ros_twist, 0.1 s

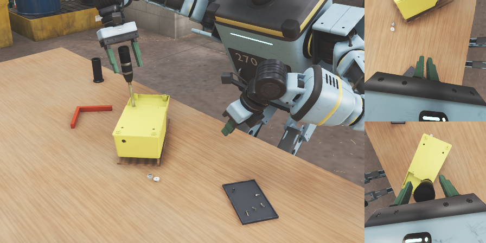R 560 -174 253, 3 43 -90, 98 -20 -6, 68. L 500 177 154, 0 -51 -86, -100 0 0, 8. Base. Camera 1160 668 656, -61 -61 -51, -71 70 0

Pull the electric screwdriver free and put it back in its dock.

right_twist: {linear: {x: 0.007, y: -0.005, z: -0.011}, angular: {x: -0.06, y: -0.06, z: 0.00}}
right_gripper: {position: 0.028}
left_twist: {linear: {x: 0.000, y: 0.000, z: 0.000}, angular: {x: 0.00, y: 0.00, z: 0.00}}
left_gripper: {position: 0.009}
cmd_vel: {linear: {x: 0.000, y: 0.000}, angular: {z: 0.00}}
